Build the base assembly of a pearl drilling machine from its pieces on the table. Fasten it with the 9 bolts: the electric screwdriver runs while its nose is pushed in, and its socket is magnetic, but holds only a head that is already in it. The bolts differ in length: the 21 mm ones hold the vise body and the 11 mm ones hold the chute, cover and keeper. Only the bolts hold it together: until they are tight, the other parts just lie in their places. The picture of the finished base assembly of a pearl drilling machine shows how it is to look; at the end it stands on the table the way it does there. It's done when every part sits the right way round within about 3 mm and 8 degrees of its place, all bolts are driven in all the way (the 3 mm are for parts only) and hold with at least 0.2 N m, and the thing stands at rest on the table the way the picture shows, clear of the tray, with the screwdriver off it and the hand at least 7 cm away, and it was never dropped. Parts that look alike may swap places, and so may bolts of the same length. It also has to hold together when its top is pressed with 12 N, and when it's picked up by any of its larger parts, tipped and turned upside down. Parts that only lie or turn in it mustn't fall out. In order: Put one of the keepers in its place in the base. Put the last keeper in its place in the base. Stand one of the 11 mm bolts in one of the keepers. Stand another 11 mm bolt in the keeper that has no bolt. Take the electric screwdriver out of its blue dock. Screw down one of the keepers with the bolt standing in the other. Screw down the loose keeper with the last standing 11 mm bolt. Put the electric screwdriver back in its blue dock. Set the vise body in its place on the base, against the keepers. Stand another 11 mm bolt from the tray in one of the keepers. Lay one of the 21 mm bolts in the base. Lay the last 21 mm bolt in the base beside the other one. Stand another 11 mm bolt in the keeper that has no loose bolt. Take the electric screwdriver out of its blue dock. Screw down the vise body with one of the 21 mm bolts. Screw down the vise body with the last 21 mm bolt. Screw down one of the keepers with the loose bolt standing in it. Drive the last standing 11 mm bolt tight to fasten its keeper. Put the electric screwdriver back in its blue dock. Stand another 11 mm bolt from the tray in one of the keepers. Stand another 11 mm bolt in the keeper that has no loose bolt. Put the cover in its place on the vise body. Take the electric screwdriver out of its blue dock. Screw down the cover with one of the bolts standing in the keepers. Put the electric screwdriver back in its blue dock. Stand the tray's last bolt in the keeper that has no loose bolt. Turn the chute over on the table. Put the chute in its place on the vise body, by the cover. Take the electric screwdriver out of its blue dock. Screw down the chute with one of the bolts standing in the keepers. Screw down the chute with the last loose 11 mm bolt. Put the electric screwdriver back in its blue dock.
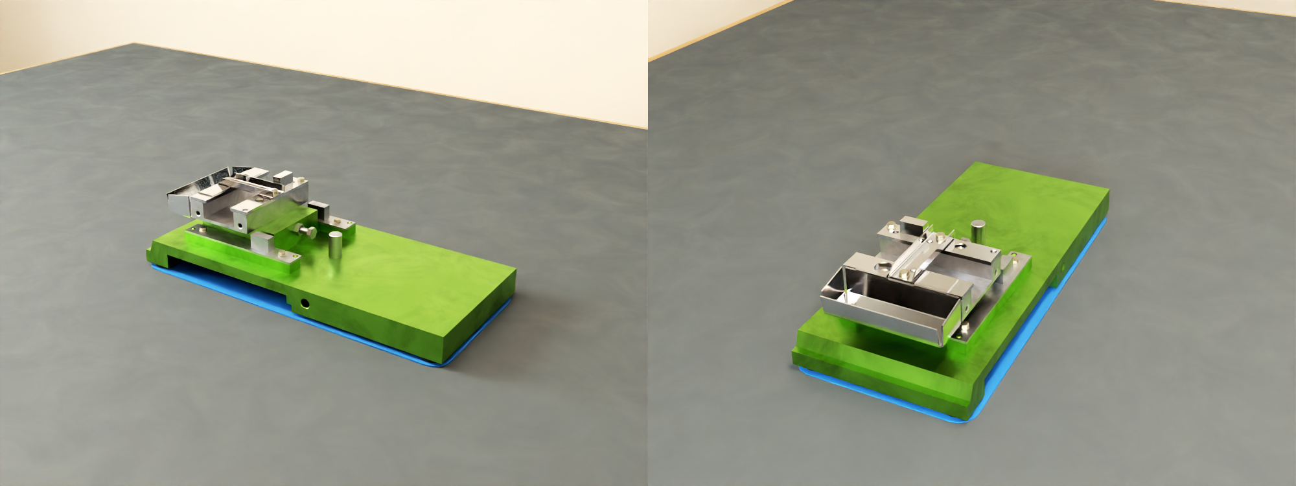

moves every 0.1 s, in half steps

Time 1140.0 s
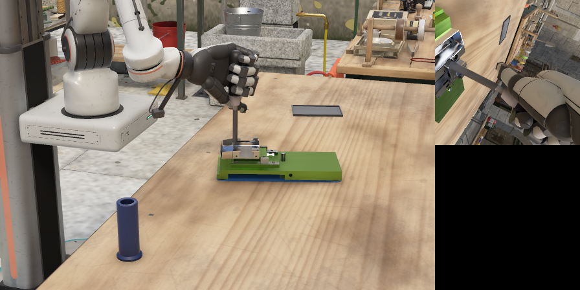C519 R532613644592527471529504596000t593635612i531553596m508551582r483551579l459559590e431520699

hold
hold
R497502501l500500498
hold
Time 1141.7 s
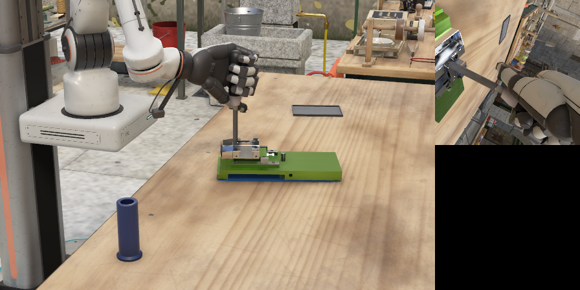C519 R532613644592527471529504595000t593635612i531553596m508551582r484551579l460559589e432520699

hold
hold
R499506502
hold
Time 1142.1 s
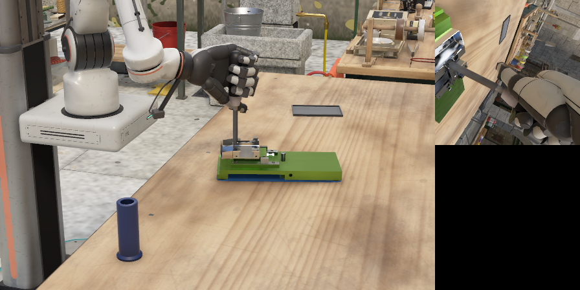C519 R533613644592527471530504595000t593635612i531553596m508551582r484551579l460559589e432520699

hold
R497506501
hold
hold
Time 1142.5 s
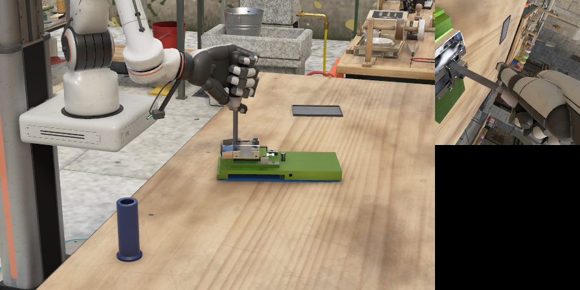C519 R533614644592527471529504595000t593635612i531553596m508551582r484550579l460559589e432520699

hold
R497506503
hold
R497506501
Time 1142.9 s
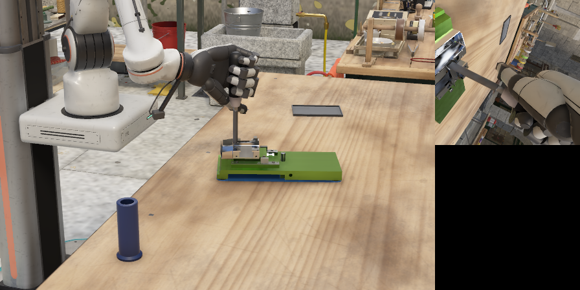C519 R533614644592527471529504595000t593635612i531553596m508551582r484550579l460559589e432520699

R497506501
hold
R497506501
hold
